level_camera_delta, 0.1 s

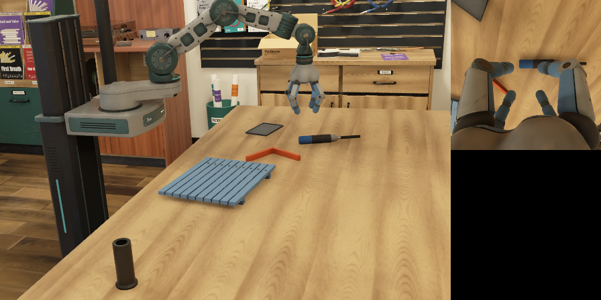R 262 499 1901, 0 100 0, 74 0 -67, 70, tips 0 -44 157, 44 0 157, 0 45 157, -45 0 157. Base. Camera 1400, -2 32 95, 100 5 0

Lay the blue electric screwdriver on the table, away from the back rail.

done
